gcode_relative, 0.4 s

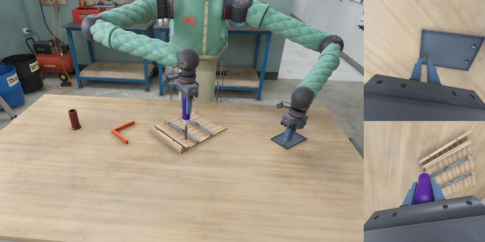R 821 1 214, 0 -1 -100, -86 -50 0, 33. L 747 461 43, 5 -10 -99, -53 84 -11, 14. Base. Camera 1798 80 760, -85 -9 -53, -10 99 0

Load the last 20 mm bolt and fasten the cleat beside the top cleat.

T1 G91 G1 X0.0 Y0.0 Z0.0 A0.0 B0.0 C0.0 S0.0
T2 G91 G1 X0.7 Y-0.6 Z-11.7 A0.2 B0.3 C0.9 S14.2
